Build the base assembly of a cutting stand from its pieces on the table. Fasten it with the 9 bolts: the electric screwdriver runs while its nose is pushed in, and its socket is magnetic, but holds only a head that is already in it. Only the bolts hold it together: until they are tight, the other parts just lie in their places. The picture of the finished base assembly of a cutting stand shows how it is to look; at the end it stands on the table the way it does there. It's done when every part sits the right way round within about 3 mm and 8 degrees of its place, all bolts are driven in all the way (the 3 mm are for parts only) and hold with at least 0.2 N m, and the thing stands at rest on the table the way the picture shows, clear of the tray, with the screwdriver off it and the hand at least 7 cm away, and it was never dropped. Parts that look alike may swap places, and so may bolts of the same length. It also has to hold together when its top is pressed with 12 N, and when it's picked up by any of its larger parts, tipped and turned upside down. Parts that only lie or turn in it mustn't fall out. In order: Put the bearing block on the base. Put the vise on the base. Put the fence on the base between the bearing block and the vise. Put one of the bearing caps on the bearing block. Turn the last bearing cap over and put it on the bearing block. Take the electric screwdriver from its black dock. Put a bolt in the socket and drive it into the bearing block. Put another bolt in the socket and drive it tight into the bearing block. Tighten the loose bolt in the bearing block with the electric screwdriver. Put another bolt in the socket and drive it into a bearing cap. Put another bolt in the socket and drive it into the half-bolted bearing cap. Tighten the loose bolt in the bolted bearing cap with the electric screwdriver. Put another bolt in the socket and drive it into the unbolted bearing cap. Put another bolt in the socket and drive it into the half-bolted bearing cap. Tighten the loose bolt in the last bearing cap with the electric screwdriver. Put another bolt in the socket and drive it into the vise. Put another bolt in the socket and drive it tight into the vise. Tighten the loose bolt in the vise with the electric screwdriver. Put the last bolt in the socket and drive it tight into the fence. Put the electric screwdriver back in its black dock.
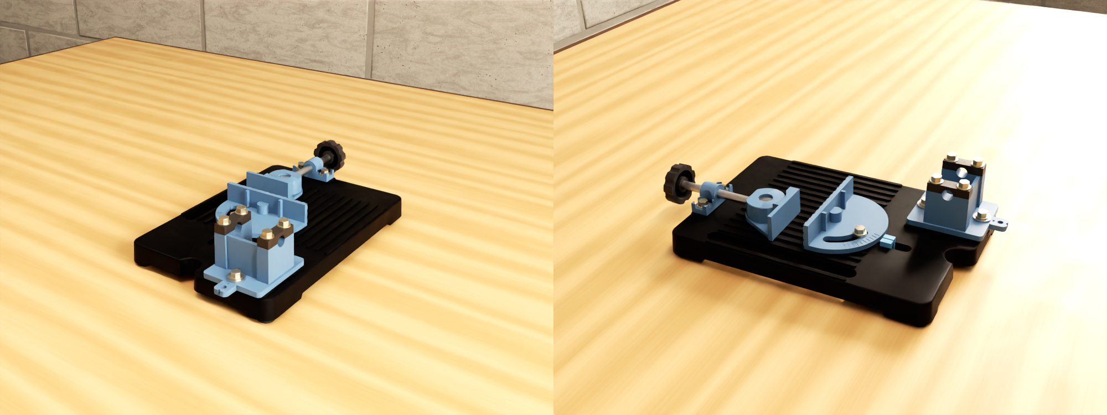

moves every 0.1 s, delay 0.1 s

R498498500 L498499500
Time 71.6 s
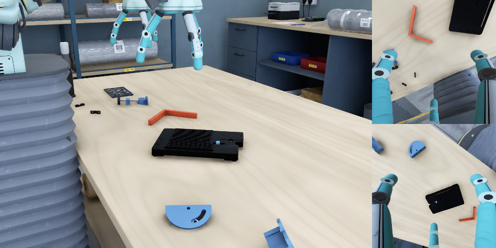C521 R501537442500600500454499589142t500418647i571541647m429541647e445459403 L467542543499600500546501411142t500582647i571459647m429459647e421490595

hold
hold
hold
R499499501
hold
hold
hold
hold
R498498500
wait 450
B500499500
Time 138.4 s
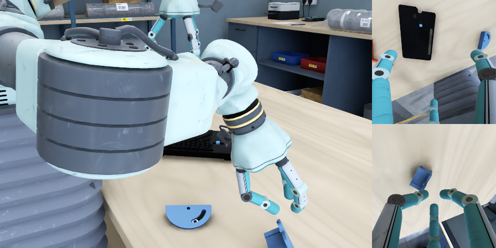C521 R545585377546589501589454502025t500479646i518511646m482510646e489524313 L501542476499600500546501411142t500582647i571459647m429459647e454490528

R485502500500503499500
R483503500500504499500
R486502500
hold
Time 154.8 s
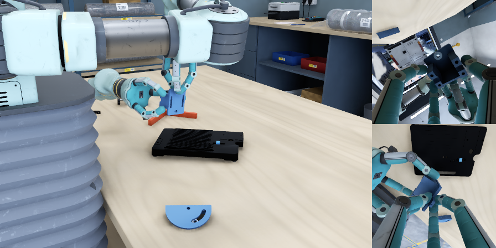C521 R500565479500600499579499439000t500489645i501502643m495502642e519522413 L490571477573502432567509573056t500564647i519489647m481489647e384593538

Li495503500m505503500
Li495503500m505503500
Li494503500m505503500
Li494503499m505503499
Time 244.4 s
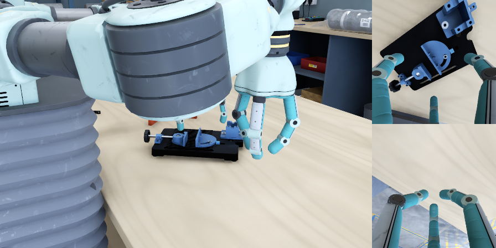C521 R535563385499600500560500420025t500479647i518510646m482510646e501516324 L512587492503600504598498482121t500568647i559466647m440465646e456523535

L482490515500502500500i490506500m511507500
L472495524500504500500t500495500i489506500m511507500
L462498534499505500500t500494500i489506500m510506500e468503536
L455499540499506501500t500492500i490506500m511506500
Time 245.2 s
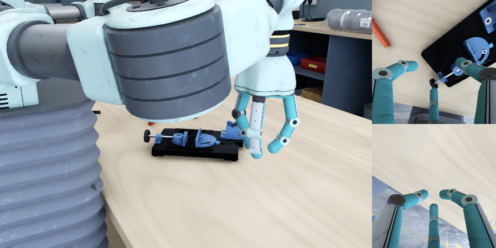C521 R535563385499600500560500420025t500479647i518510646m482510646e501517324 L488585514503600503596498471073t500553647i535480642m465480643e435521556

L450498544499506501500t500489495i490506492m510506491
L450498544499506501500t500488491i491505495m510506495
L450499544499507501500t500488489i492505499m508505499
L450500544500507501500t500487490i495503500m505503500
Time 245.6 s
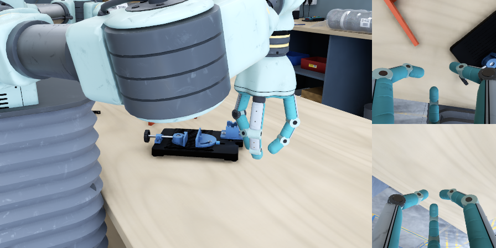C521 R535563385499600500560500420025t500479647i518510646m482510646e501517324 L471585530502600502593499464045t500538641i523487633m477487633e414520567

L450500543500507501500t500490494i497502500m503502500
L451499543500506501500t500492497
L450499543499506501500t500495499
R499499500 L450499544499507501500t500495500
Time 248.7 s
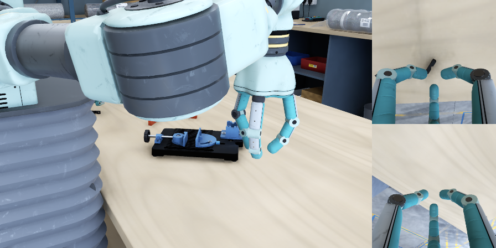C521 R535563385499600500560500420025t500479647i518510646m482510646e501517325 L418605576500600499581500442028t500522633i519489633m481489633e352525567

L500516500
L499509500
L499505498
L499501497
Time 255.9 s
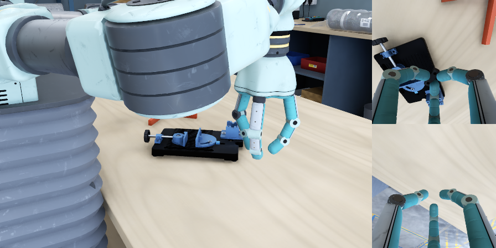C521 R535564385499600500560500420025t500479647i518510646m482510646e501516324 L507585521499600501490499599012t500514632i515492632m489495632e440528551

L554499465501459499500
L553498467501460499500
L550498468501461499500
L541498474500467498500
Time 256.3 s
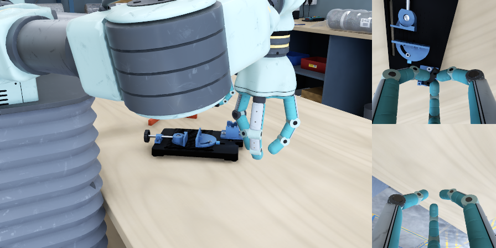C521 R535564385499600500560500420025t500479647i518510646m482510646e501516324 L527585508499600501442498582012t500514632i515492632m489495632e458529531

L530501480500475498500
L517509490500485498500
L507517496501493499500
L501520500
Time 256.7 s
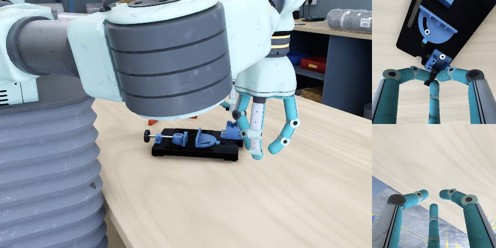C521 R535564385499600500560500420025t500479647i518510646m482510646e501516324 L538587501499600501421499561012t500514632i515492632m489495632e468528512

L499515500
L498510500
L498505500
L498503500
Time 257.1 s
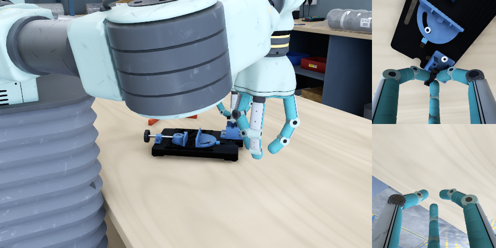C521 R535564385499600500560500420025t500479647i518510646m482510646e501516324 L539593501499600501420499561012t500514632i515492632m489495632e469532510

L498503500
L497503500
L497502500
hold
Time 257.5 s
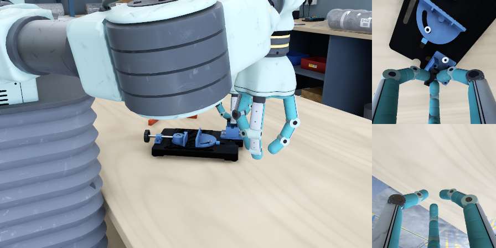C521 R535564385499600500560500420025t500479647i518510646m482510646e501516324 L539595501500600502421499561012t500514632i515492632m489495632e469533509

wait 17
L497500500
L497502500501502499500
L496504500502503499500
L497504500
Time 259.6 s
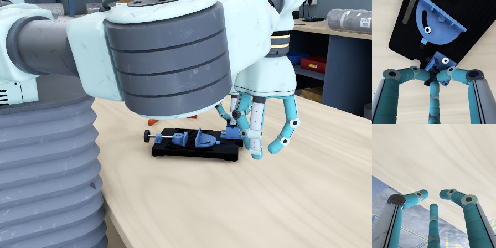C521 R535564385499600500560500420025t500479647i518510646m482510646e501516324 L539596501500600502421499562012t500514632i515492632m489495632e468534510

L497504500
L498503500500500500500
L498502500
L498501500
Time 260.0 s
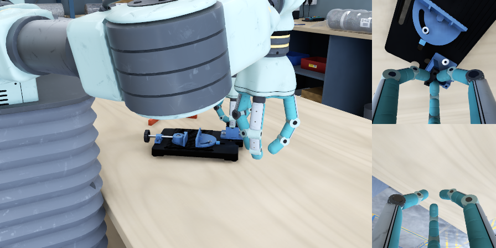C521 R535564385499600500560500420025t500479647i518510646m482510646e501516324 L539598501500600503422498563012t500514632i515492632m489495632e468535509

L497501500
L497502500
hold
hold
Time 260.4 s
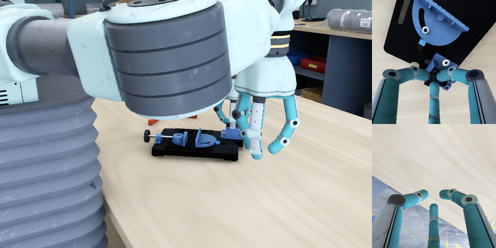C521 R535564385499600500560500420025t500479647i518510646m482510646e501516324 L539598501500600503422498563012t500514632i515492632m489495632e468535509

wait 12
Lt500502500i499501500m499498500
Lt500504500i501499500m495496500
Lt500506501i503498501m493495501
Li503498500m494495501
L498499500t500503500m496497501
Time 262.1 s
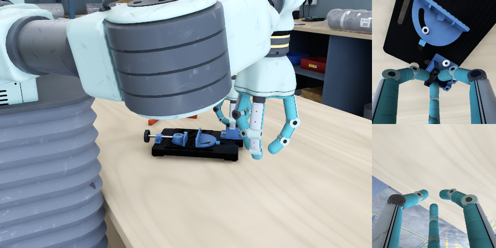C521 R535564385499600500560500420025t500479647i518510646m482510646e501516324 L539599501500600503422498563018t500518632i515491632m486492632e468535509

Lt500501500m497498501
hold
L498498500
L498495501
L497491501
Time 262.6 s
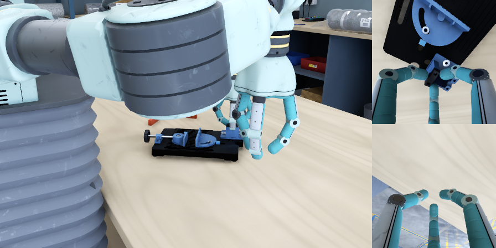C521 R535564385499600500560500420025t500479647i518510646m482510646e501516324 L539599501500600503422498563024t500520633i518490632m483490632e468535509

L497486501
L497482500m501500500
L498477500
L498475500
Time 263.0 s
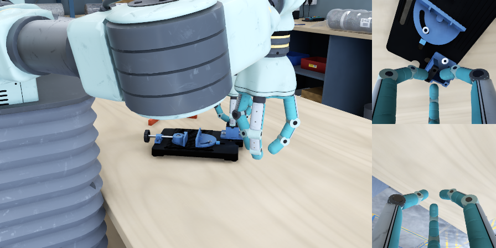C521 R535564385499600500560500420025t500479647i518510646m482510646e501516324 L539595501500600503422498563025t500520633i518490632m482489633e468533510

L498479500
L498485500
L497492500
hold
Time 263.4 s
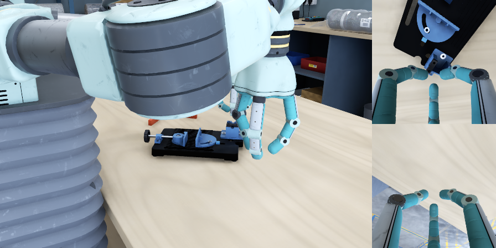C521 R535564385499600500560500420025t500479647i518510646m482510646e501516324 L539588501500600503422498563025t500520633i518490632m483490633e468529511

hold
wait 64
L498496500
L498493500
L498491500
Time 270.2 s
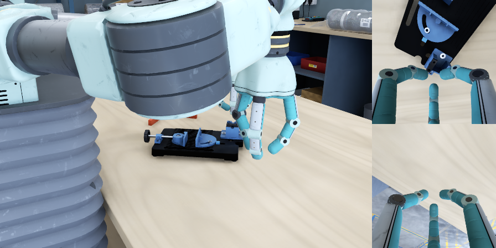C521 R535564385499600500560500420025t500479647i518510646m482510646e501516324 L539587501500600503422498563025t500520633i518490632m483490633e468528511

L497490500
L497492500
hold
hold
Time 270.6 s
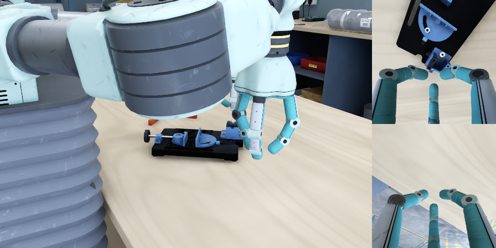C521 R535564385499600500560500420025t500479647i518510646m482510646e501516324 L539584501500600503422498563025t500520633i518490632m483490633e468526512

hold
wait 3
B500501500
B500507500
B500518500
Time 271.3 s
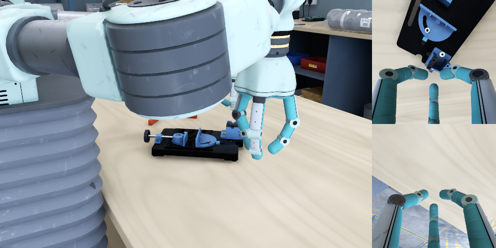C521 R535564385499600500560500420025t500479647i518510646m482510646e501516324 L539584501500600503422498563025t500520633i518490632m483490633e468526512

L496498503 B500531500
B500543500
B500552500
B500559500
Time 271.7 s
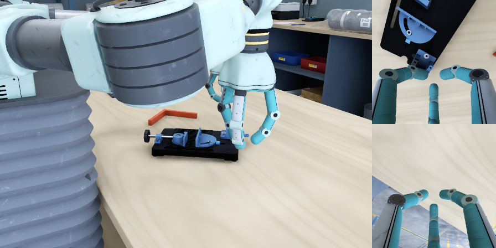C521 R526563401499600500560500420025t500479647i518510646m482510646e493516341 L530584517500600503422498563025t500520633i518490632m483490633e460526529

B500563500
B500563500
B500560500
B500556500
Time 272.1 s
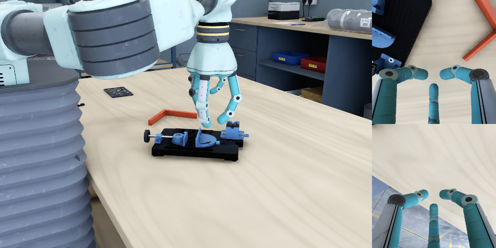C521 R514563425499600500560500420025t500479647i518510646m482510646e480516364 L518584541500600503422498563025t500520633i518490632m483490633e448526552

B500548500
B500538500
B500526500
B500513500
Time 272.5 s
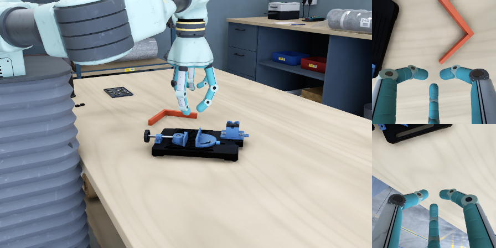C521 R506563441500600499560500420025t500479647i518510646m482510646e472516379 L510584557500600503422499563025t500520633i518490632m483490633e440526567

hold
hold
hold
hold
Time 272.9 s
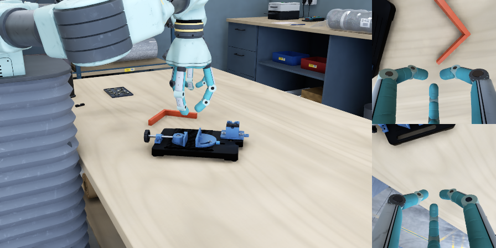C521 R506564440499600500560500420025t500479647i518510646m482510646e472516380 L510584556500600503422498563025t500520633i518490632m483490633e439526567

hold
hold
hold
hold
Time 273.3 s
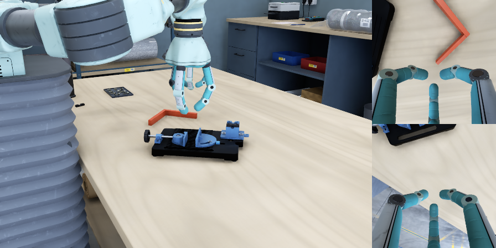C521 R506563441500600500560500420025t500479647i518510646m482510646e472516380 L509584557500600503422498563025t500520633i518490632m483490633e439526568

hold
hold
hold
hold
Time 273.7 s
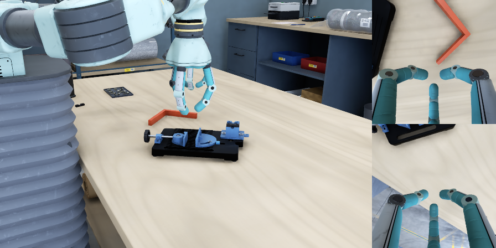C521 R506564441499600500560500420025t500479647i518510646m482510646e472516380 L510584557500600503422498563025t500520633i518490632m483490633e439526568

hold
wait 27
Rt500497501i503502501m497502501
Rt500482505i516509505m484509505
Rt500461505i534520505m466520505
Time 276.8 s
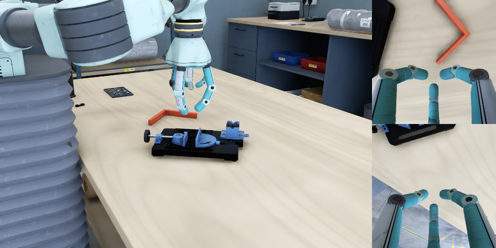C521 R506564441499600500560500420028t500478647i519511647m481511647e472516380 L510584557500600503422498563025t500520633i518490632m483490633e439526568

Rt500450501i546526501m455527501
Rt500457496i540523496m460523496
Rt500474494
Rt500488496
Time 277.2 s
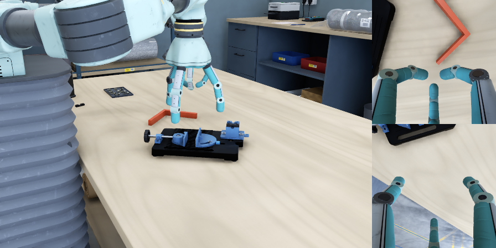C521 R506564441499600500560500420133t500425649i565538650m436537649e472516380 L510584557500600503422498563025t500520633i518490632m483490633e439526568

hold
hold
hold
hold
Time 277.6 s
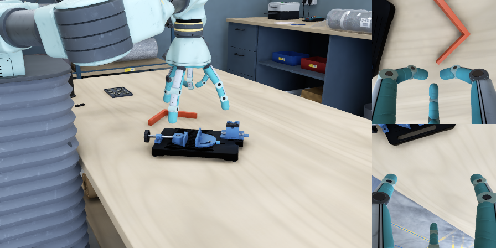C521 R506564441499600500560500420142t500417647i571541647m429541647e472516380 L510584557500600503422498563025t500520633i518490632m483490633e439526568

Rt500501500 L495499501
L491499503
L481499507
L470499511500501500500
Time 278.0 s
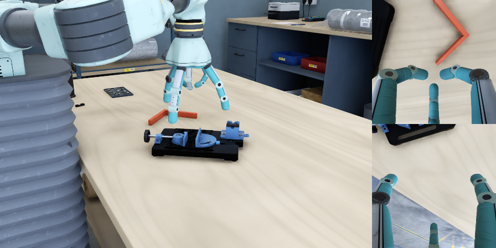C521 R506564441499600500560500420142t500418647i571541647m429541647e472516380 L508584557500600503422498563025t500520633i518490632m483490633e439527569

L457499516499501500500
L447500520
L442499523499501500500
L440500523499502501500
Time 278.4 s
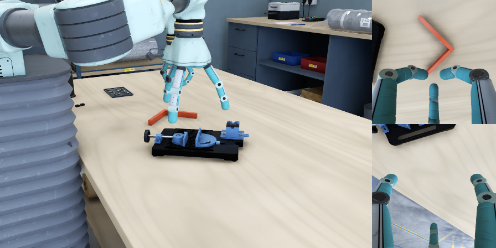C521 R506564441499600500560500420142t500418647i571541647m429541647e472516380 L493584563501600503423499563025t500520633i518490632m483490633e429530587

L440500523
L439500523499501501500
L440499523499501501500
L440500524499502501500
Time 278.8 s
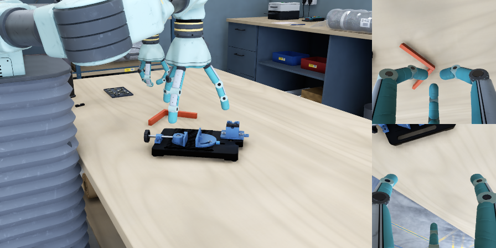C521 R506564441499600500560500420142t500418647i571541647m429541647e472516380 L472584572501600503424499565025t500520633i518490632m483490633e413532605

L441499524
L440500523
L440499523499501501500
L440499523
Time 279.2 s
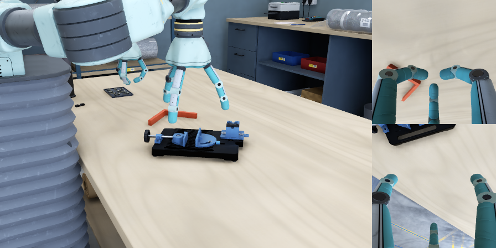C521 R506564441499600500560500420142t500418647i571541647m429541647e472516380 L450585580501600502425499566025t500520633i518490632m483490633e395533618

L440499523499502500500
L440500523
L440500523499502501500
L440500523
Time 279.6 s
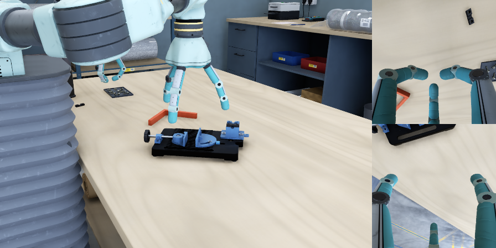C521 R506563441499600500560500420142t500418647i571541647m429541647e472516380 L429585589501600501426500568025t500520633i518490632m483490633e372533626

L441499523499501501500
L443500523500501500500
L449501520500502500500
L457505516
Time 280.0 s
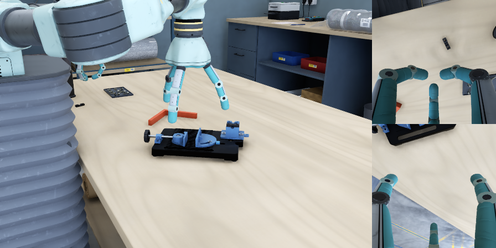C521 R506563441499600500560500420142t500418647i571541647m429541647e472516380 L408585597501600500427500569025t500520633i518490632m483490633e347530628

L471515510
L483526506
L492534503
L497535501
